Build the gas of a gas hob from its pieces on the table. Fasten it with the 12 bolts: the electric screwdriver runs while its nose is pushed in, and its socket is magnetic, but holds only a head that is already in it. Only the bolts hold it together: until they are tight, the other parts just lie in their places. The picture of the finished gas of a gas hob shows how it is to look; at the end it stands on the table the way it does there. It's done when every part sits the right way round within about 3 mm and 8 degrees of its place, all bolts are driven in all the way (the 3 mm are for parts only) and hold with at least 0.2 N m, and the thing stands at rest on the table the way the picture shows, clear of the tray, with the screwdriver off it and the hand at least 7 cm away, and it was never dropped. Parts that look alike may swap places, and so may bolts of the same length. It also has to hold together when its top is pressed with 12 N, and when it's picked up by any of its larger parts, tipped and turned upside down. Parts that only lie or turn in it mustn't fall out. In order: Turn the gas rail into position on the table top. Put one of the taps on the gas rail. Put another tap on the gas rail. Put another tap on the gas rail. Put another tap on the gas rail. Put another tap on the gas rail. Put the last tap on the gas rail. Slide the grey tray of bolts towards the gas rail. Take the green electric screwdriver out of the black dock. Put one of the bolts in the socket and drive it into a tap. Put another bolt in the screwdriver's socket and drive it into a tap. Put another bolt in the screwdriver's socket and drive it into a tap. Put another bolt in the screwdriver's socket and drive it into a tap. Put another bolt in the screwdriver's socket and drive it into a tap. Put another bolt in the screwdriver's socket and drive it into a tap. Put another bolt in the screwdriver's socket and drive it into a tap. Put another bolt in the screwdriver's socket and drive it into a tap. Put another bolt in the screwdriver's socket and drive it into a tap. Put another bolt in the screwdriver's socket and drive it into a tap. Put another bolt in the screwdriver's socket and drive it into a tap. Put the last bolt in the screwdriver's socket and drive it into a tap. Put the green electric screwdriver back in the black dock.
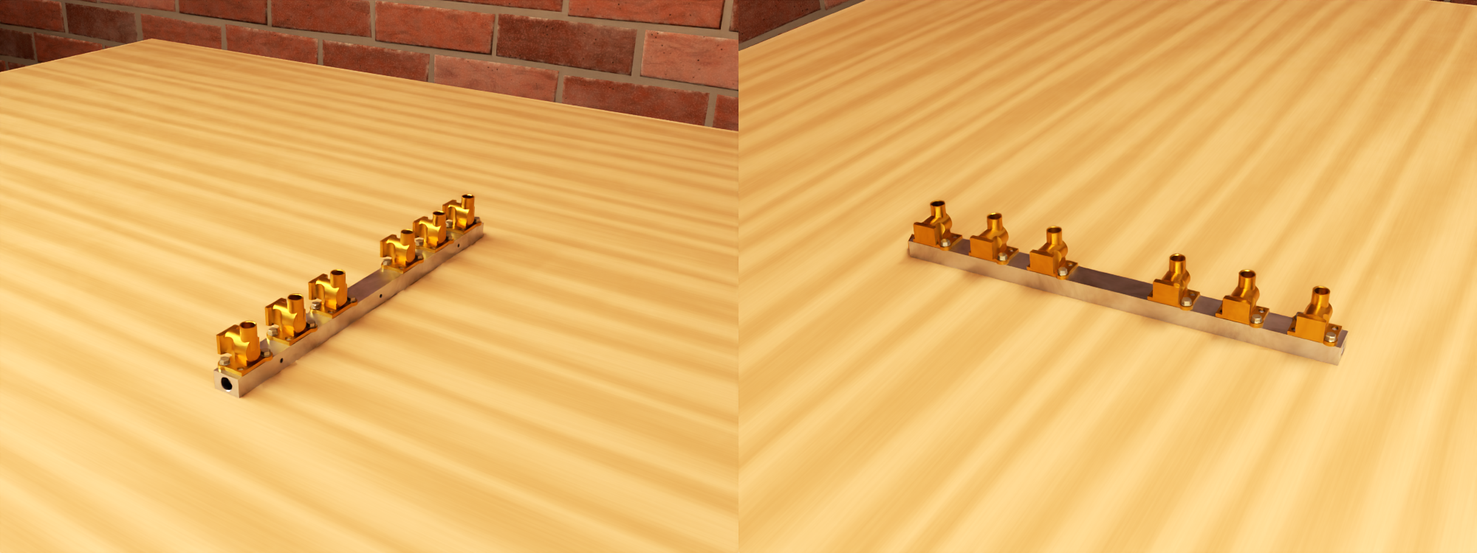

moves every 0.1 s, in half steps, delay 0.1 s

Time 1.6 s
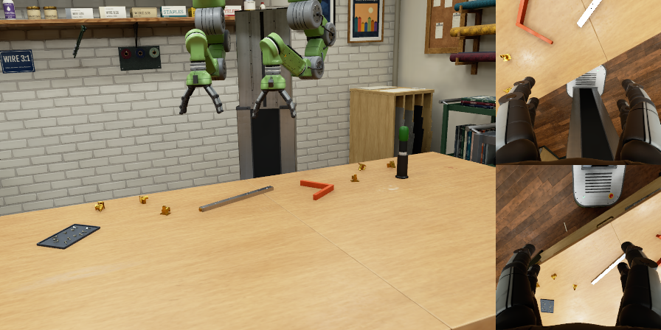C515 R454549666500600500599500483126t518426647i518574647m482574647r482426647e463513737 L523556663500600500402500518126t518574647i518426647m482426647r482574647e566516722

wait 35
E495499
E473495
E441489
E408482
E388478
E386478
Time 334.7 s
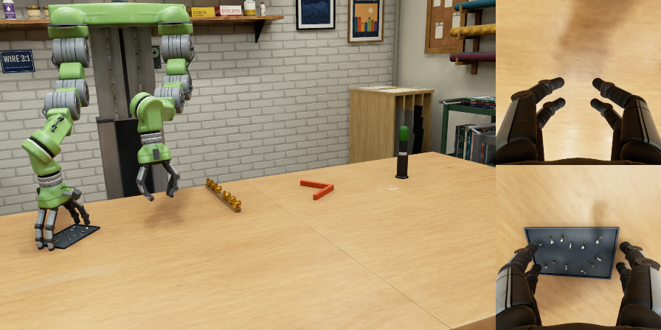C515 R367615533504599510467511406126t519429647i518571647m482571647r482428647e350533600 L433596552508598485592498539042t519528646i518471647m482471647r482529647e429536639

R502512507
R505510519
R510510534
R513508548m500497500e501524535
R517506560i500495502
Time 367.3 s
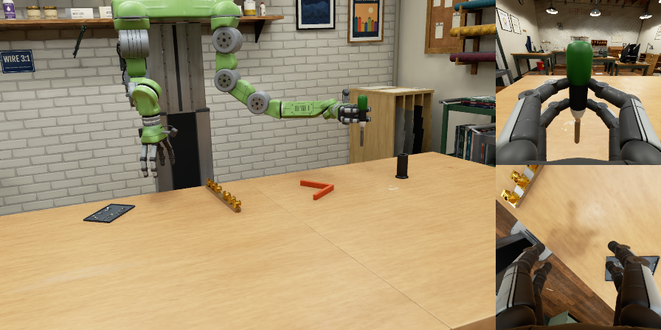C515 R419589607504600509467510406094t519442651i518552651m482552652r482448652e394532676 L602560650529499404404500471022t519519645i518481645m482481645r482519645e510551729

R410508461495498502500t500508499i500489499m500490499r500511499 L422500468501516498500i501544471m501544471r501456473
R409508463495498502500t500505498i500494498m500494498r500506498 L422494468499516497500i501544471m501544471r501456473
R409508463495498502500t500510498i500489497m500489497r500510497 L421500465498516499500i501544471m501544471r501456473
R410504461492496503500t500510497i500491496m500491496r500509496 L422498463500516500500i501544471m501544471r501456473
R410504461492496503500t500519495i500482493m500482493r500518493 L421498465500518500500i501544471m501544471r501456473
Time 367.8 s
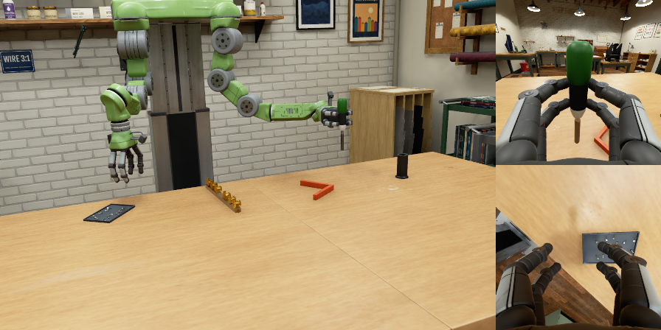C515 R395591597502600505469506405065t519455649i518536649m482536649r482464650e389535671 L582561641516499401401500484022t519519645i518481645m482481645r482519645e500553729

R412504461492498503500t500514496i500488495m500488495r500512495 L422496468500518500500i501544471m501544471r501456473
R423502466t500512497i500489496m500488496r500511496 L422498470500516500500i501544471m501544471r501456473
R435502473495498502500t500503498i500498498m500497498r500502498 L421498467498516499500i501544471m501544471r501456473
R454502480t500503498i500497498m500497498r500503498 L421498467498516499500i501544471m501544471r501456473
R470500488t500503497i500496497m500497497r500504497 L424498468500518500500i501544471m501544471r501456473
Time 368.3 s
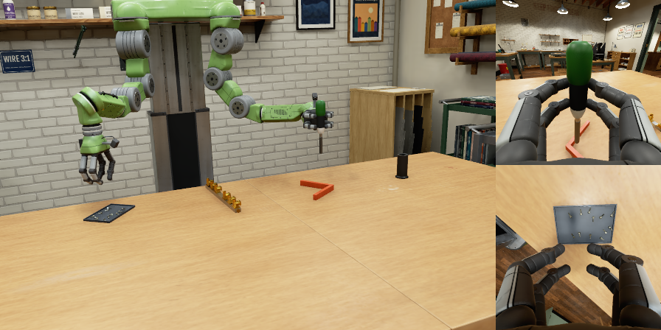C515 R375593587501600501471501404032t518473643i518521643m482520643r482479643e383535664 L561561631502499400400500498022t519519645i518481645m482481645r482519645e492555730

R486500497i500496497m500497497r500504497 L427496467500518500500i501544471m501544471r501456473
R496498500t500502497i500497497r500503497 L429496468500516500500i501544471m501544471r501456473
Rt500505495i500488484m500489485r500511485 L425498471500516500500i501544471m501544471r501456473
Rt500514486i500486481m500486481r500514481 L421500471500516500500i501544471m501544471r501456473
Rt500514484i500490486m500489485r500510485 L422498470498516499500i501544471m501544471r501456473
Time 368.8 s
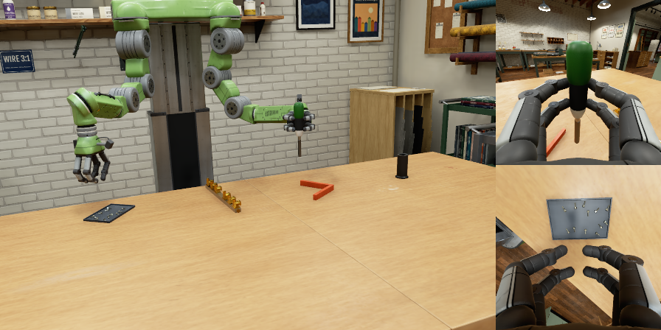C515 R372593586500600501471501404015t518479638i518510632m482511633r482489632e382535662 L541560622487500401401500513022t519519645i518481645m482481645r482519645e487555730

Rt500509488i500498496m500498495r500502495 L423498466498516499500i501544471m501544471r501456473
Rt500501496i500503502m500501500r500499500 L426498465500516500500i501544471m501544471r501456473
Rt500500503i500508509m500505506r500496506 L425500467499516502500i501544471m501544471r501456473
Rt500498506i500507507 L425500467499516502500i501544471m501544471r501456473
Ri500505505m500504505r500496505 L424500468500518500500i501544471m501544471r501456473e502492490
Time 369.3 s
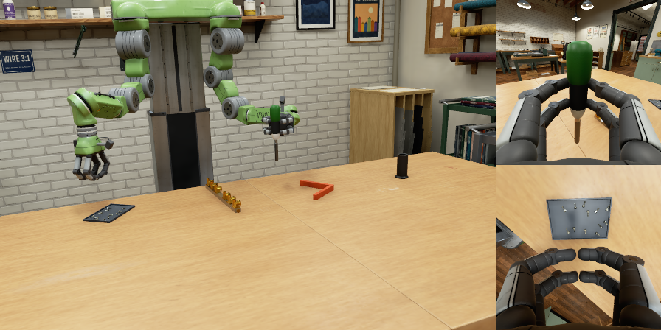C515 R372593586500600500471500404003t519490627i518509628m482509627r482491627e382536662 L520561613474499404404500526022t519519645i518481645m482481645r482519645e484556730

Re500508500 L426498469501516498500i501544471m501544471r501456473
L426496469500516500500i501544471m501544471r501456473e503496486
L425500467500516500500i501544471m501544471r501456473
L425496462500516500500i501544471m501544471r501456473
L425502467500516500500i501544471m501544471r501456473
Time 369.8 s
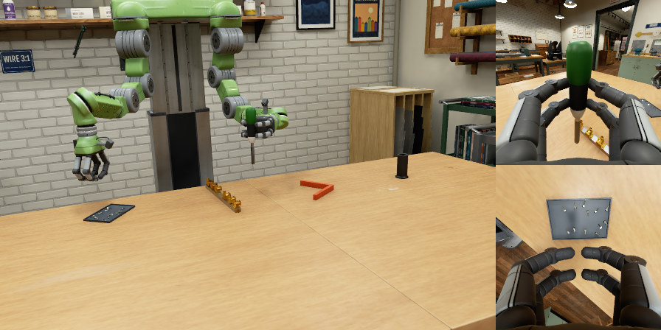C515 R372593586500600500471500404008t519488630i518512630m482512630r482488630e382536662 L499561604460500408408500540022t519519645i518481645m482481645r482519645e484555728

L428498470500516500500i501544471m501544471r501456473
L428498470500516500500i501544471m501544471r501456473
L427498467500516500500i501544471m501544471r501456473
L427500467500516500500i501544471m501544471r501456473
L427500467500516500500i501544471m501544471r501457473
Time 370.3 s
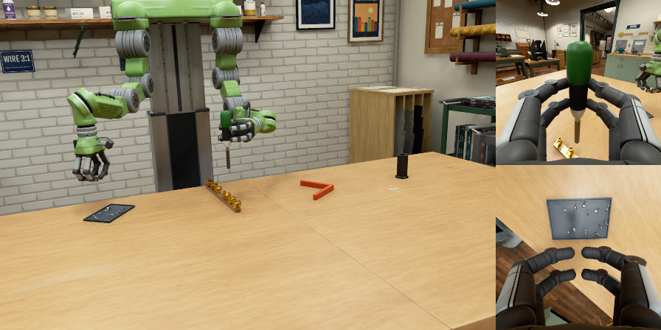C515 R372593586500600500471500404008t519488630i518512630m482512630r482488630e382536662 L479561595447500415415500553022t519519645i518481645m482481645r482519645e485555721

L431500469500514500500i501544471m501544471r501457473
L434500472500514500500i501544471m501544471r501456473
L445496476500512500500i501544471m501544471r501456473
L456494481501510498500i501544471m501544471r501457473
L469496486501506498500i501544471m501544471r501457473
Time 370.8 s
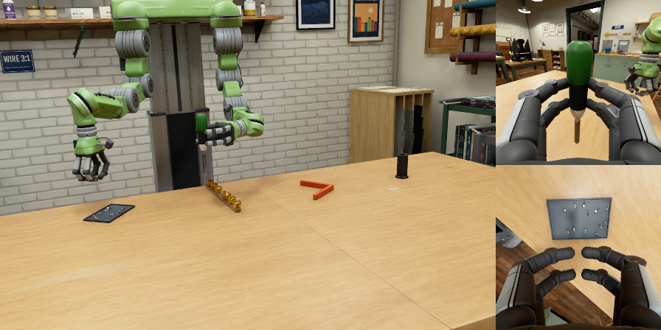C515 R372593586500600500471501404008t519488630i518512630m482512630r482488630e382536662 L462562587437500422422500563022t519519645i518481645m482481645r482519645e484554712

L479496492500504500500i501544471m501544471r501457473
L490496498i501544471m501544471r501457473
L497496503500502500500i501544471m501544471r501457473
Li501544471m501544471r501457473
Li501544471m501544471r501457473
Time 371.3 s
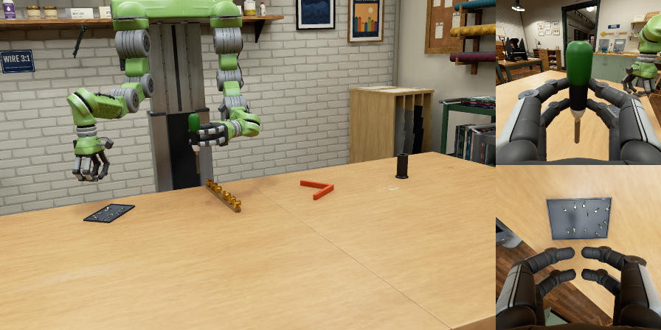C515 R372593586500600500471501404008t519488630i518512630m482512630r482488630e382536662 L458561585435500424424500565022t519519645i518481645m482481645r482519645e484553708

Li501544471m501544471r501457473
Lt499470485i501544471m501544471r501457473
Li501544471m501544471r501457473
Li501544471m501544471r501457473
Li501544471m501544471r501457473
Li501544471m501544471r501457473
L501498503i501544471m501544471r501457473
Li501544471m501544471r501457473
Li501544471m501544471r501457473
Li501544471m501544471r501457473
Li501544471m501544471r501457473
Li501544471m501544471r501457473
Li501544471m501544471r501457473
Li501544471m501544471r501457473
Li501544471m501544471r501457473
Li501544471m501544471r501457473
Li501544471m501544471r501457473
Li501544471r501457473
Lr501457473
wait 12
Lt501470484
hold
hold
hold
hold
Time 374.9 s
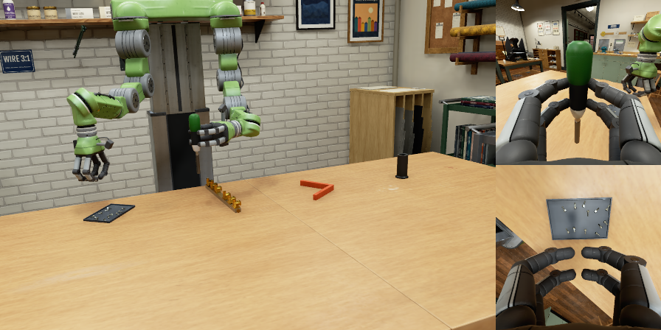C515 R372593586500600500471501404008t519488630i518512630m482512630r482488630e382536662 L458561585435500424424500565022t518519645i518481645m482481645r482519645e484553708

hold
hold
hold
hold
hold
hold
hold
hold
hold
hold
hold
hold
hold
Lt499470485
hold
hold
hold
Lr500457474
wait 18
R501500503
R501510498499494502500
R500524494499486502500
R496546488499476504500
R494564483500468506500
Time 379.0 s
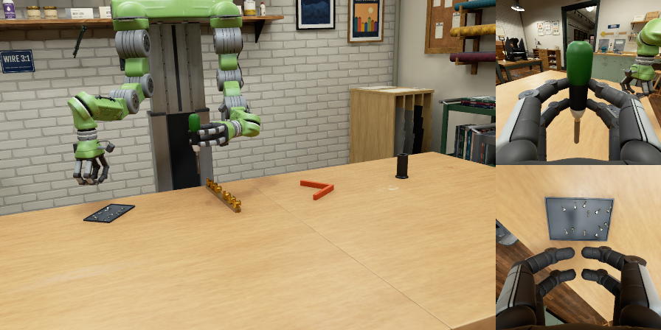C515 R372598584499600500481500402008t519488630i518512630m482512630r482488630e382538661 L458561585435500424424500565022t518519645i518481645m482481645r482519645e484553708

R493570480500466506500
R492564482498470506500
R494550487499476504500
R496536494499484504500
R499518497497490501500
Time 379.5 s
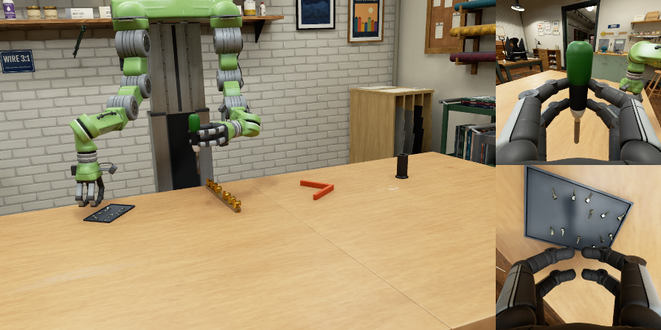C515 R370613580495600501504501400008t519488630i518512630m482512630r482488630e382542657 L458562585435500424424500565022t518519645i518481645m482481645r482519645e484553708

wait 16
Lr499457474
Lr499457474
Lr499457474
Lt501470485r499457474
Lr499457474
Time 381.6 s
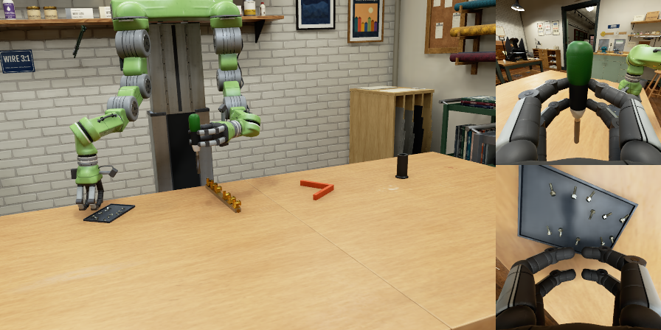C515 R370615580495600499506500400008t519488630i518512630m482512630r482488630e382543656 L458561585435500424424500565022t518519645i518481645m482481645r482519645e484553708

Lm499544471r499457474
Lm499544471r499457474
Lm499544471r499457474
Lm499544471r499457474
Lm499544471r499457474
Lm499544471r499457474
Lm499544471r499457474
Lm499544471r499457474
Lr499457474
Lr499457474
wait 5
R503506503
R509514504
R509518504
R506518502
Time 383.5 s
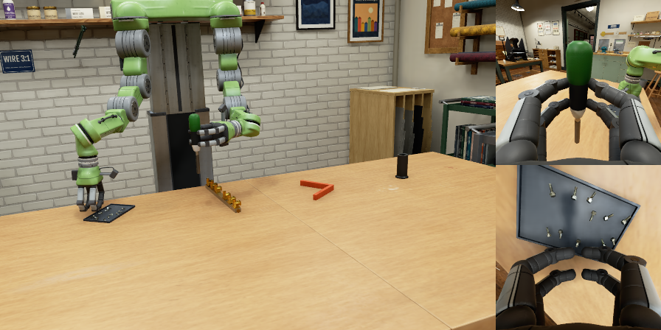C515 R371617580495600500506500400008t519488630i518512630m482512630r482488630e382544656 L458561585435500424424500565022t519519645i518481645m482481645r482519645e484553708

R501516503
R501514503
hold
R501504503
Rt500499501
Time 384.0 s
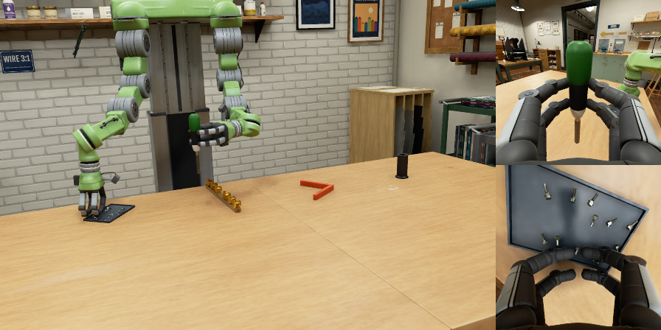C515 R371620580495600499506500400007t519489630i518512630m482512630r482488630e382544656 L458561585435500424424500565022t519519645i518481645m482481645r482519645e484553708

Li500545470
Rt500499502
Ri500501502
hold
R500504504t500499502
R500506506
R500508506t500503501i500496501m500496500r500504500
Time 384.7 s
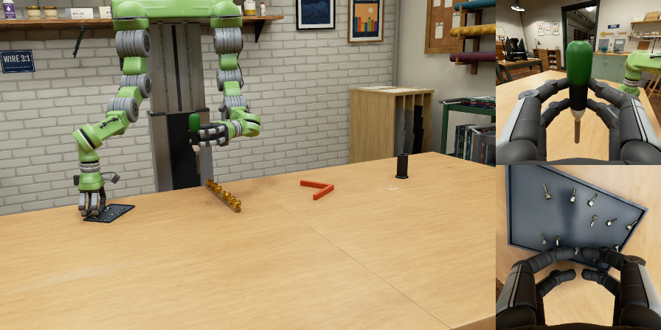C515 R371620579495600499506500400007t519488630i518511630m482512630r482488630e382544656 L458561585435500424424500565022t519519645i518481645m482481645r482519645e484553708

Rt500504501m500495500r500505500
Ri500495501
Rt500503501i500496501m500495500r500505500
Rt500503501i500497501
Rt500499500i500499500m500498499r500502499
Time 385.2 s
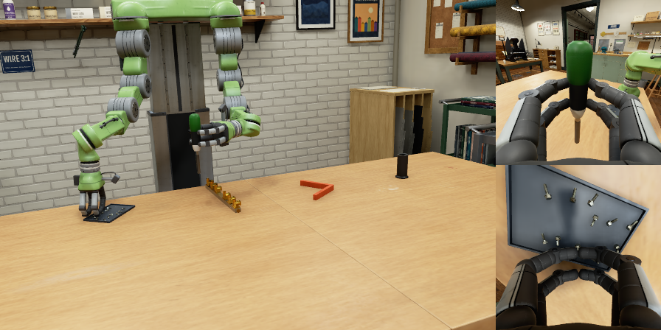C515 R371620580495600499506499400000t519493630i518507630m482507631r482493631e382544656 L458561585435500424424500565022t519519645i518481645m482481645r482519645e484553708

R500506506t500501498i500496497m500495496r500504496
R498500506t500502498i500494496m500494495r500506495
R499490504t500504498i500493496m500492495r500508495
R499480502i500493497
R501474503
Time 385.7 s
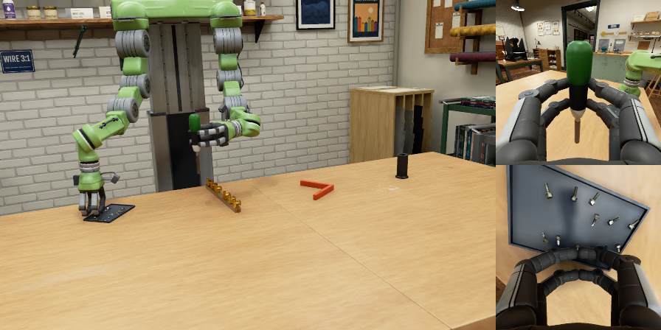C515 R371620580495600500506500400000t519493629i518506629m482506630r482494629e382544656 L458562585435500424424500565022t519519645i518481645m482481645r482519645e484553708

R502476505
R501478503i500493496
hold
hold
hold
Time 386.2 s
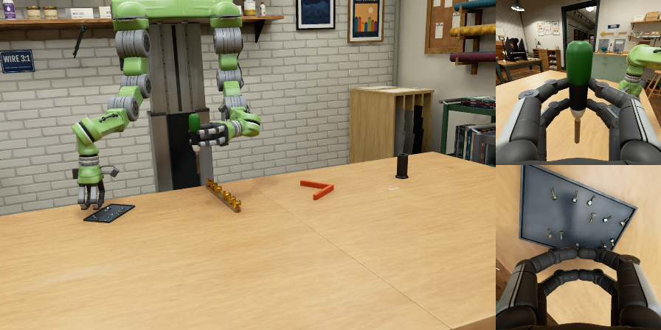C515 R371615580495600499506500400000t519493630i518506630m482506630r482494630e382543657 L458561585435500424424500565022t519519645i518481645m482481645r482519645e484553708

hold
hold
Lt499470484
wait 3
R501496503
R503484503
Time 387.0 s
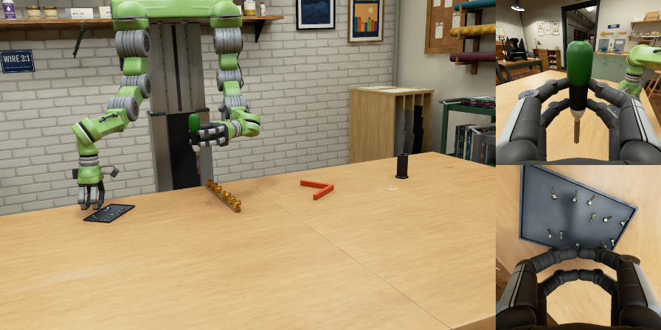C515 R371615580495600499506500400000t519493630i518506630m482506630r482494630e382543657 L458561585435500424424500565022t518519645i518481645m482481645r482519645e484553708

R507474505499502497500
R523474507497504486500
R542482508493506474500
R553488508492508467500
R557490507492508465500e496512520
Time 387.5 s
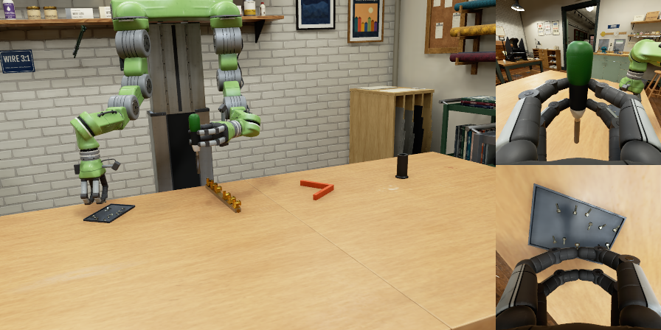C515 R376610580504600497504497400000t519493630i518506630m482506630r482494630e382542659 L458561585435500424424500565022t518519645i518481645m482481645r482519645e484553708

R561492509491508462500 Le501494496
R563494509491508462500
R563494509491508462500
R562494511492508460500e499520523
R563492509492508460500 Lt501470484
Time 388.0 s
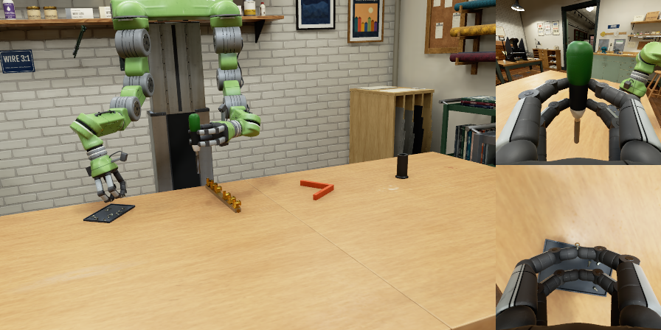C515 R393609582535593488494489401000t519493630i518506630m482506630r482494630e382545666 L458561585435500424424500565022t518519645i518481645m482481645r482519645e484552708

R565494510494508461500
R563494509494506461500
R562496507494506461500
R561494509494506461500
R560494511494506461500
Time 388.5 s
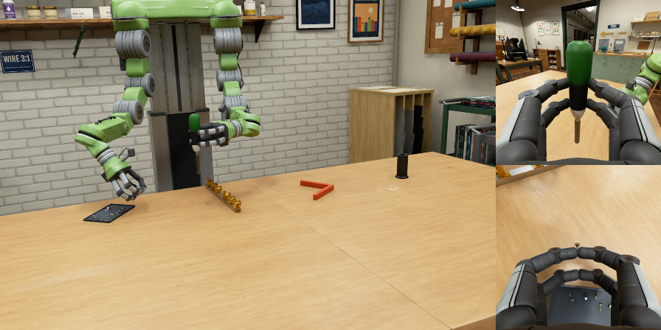C515 R410607583563575480484487402000t519493630i518506630m482506630r482494630e382549672 L458561585435500424424500565022t519519645i518481645m482481645r482519645e484553708

R560496512494506461500
R562496511494506461500
R562496507494504461500
R561498504494504461500
R562498505496504460500
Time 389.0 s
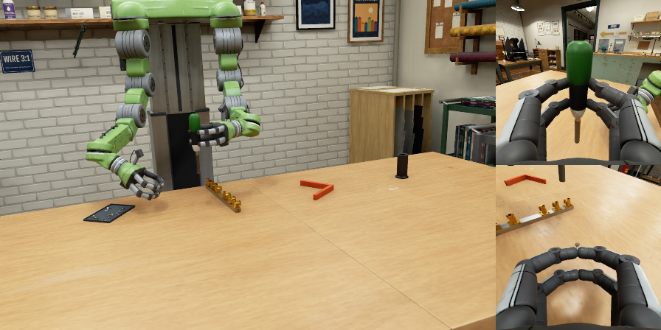C515 R427605585583548473475490404000t519493630i518506630m482506630r482494630e384553676 L458561585435500424424500565022t519519645i518481645m482481645r482519645e484553708

R564498508496502460500
R565494508496502462500
R565494508496504462500
R564496508497504464500
R559494504497502469500
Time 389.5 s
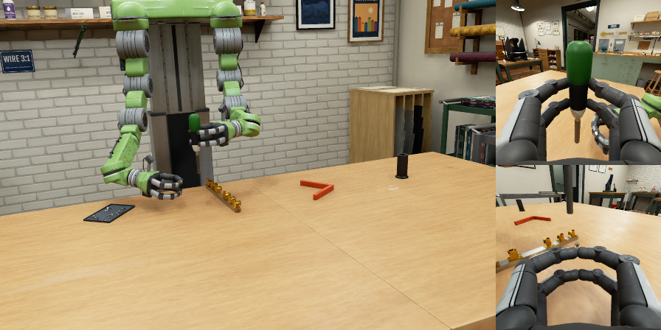C515 R444603586594516470470497405000t519493630i518506630m482506630r482494630e386557673 L458561585435500424424500565022t519519645i518481645m482481645r482519645e484553708

R553490497497502480500
R548490493497502490500
R539492494
R527492496
R513496499
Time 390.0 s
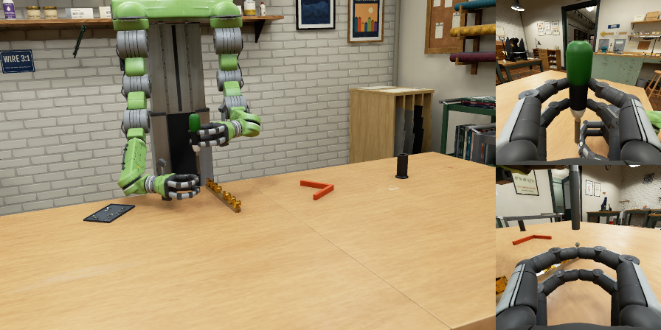C515 R458601584595501468468500405000t519493630i518506630m482506630r482494630e391557668 L458561585435500424424500565022t519519645i518481645m482481645r482519645e484553708

hold
hold
hold
hold
R501498503
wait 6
R499494504
R499488504
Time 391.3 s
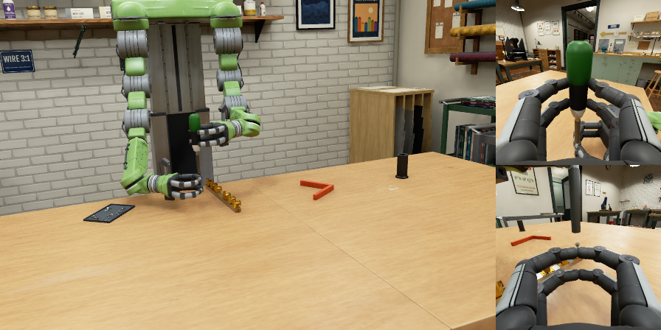C515 R459601584595501468468500405000t519493630i518506630m482506630r482494630e391557668 L458561585435500424424500565022t519519645i518481645m482481645r482519645e484553708

R499484504
R500484504499500497500
R501484503
R501488503
R499488502
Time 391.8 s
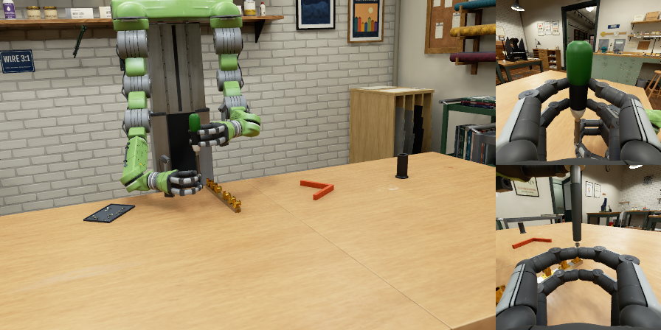C515 R459598584595500468468500405000t519493630i518506630m482506630r482494630e391557670 L458561585435500424424500565022t519519645i518481645m482481645r482519645e484553708

R499488502
R500488500i500493495 Lt499470485
R502492501
hold
R501496503
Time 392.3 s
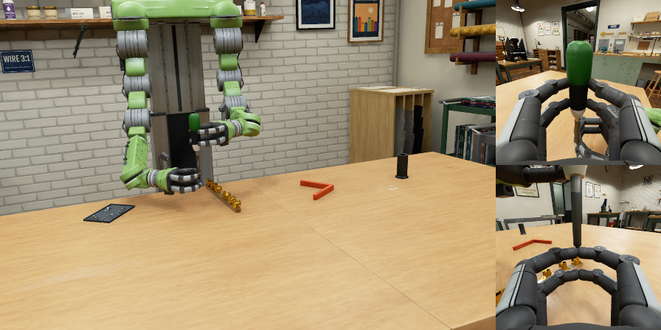C515 R459596584595500468468500405000t519493630i518506630m482506630r482494630e391557671 L458561585435500424424500565022t518519645i518481645m482481645r482519645e484553708

R499496504
hold
R497496501
R499496497
R501496498t500504498
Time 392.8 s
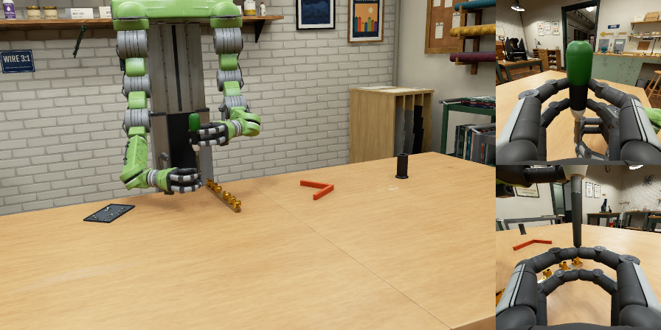C515 R459596584595500468468500405000t518493630i518506630m482506630r482494630e391557671 L458561585435500424424500565022t518519645i518481645m482481645r482519645e484553708

R504496501
hold
R500496504
Lt500470484
R499496504
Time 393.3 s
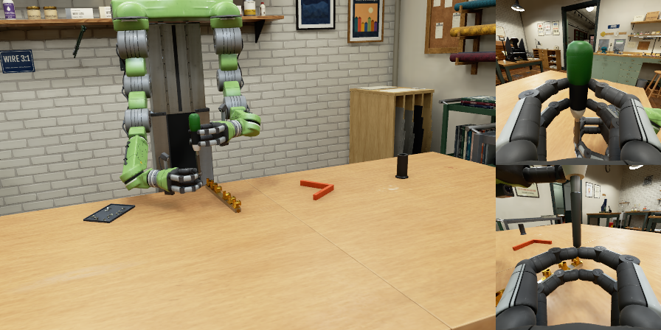C515 R459596584595500468468500405000t518493630i518506630m482506630r482494630e391557671 L458561585435500424424500565022t518519645i518481645m482481645r482519645e484553708

Ri500492495
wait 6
Rr500508496
R501494503t500510493i500484487m500484489r500516489
R499490502t500516488i500475478m500475480r500524480
R499486502t500518486i500473475m500473477r500527477
R499488502t500518486i500472475
